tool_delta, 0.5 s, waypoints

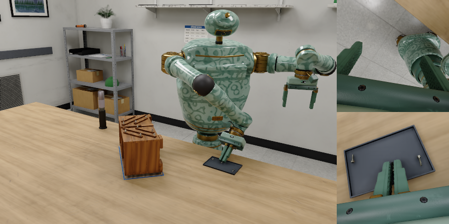R 257 607 1161, -48 68 -55, -75 0 66, 6. L 564 353 1184, 0 100 1, -98 0 18, 100. Base. Camera 626, 1 32 95, 100 -2 0

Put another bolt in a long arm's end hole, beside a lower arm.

R639560484465459537494 L501500500 B500500500
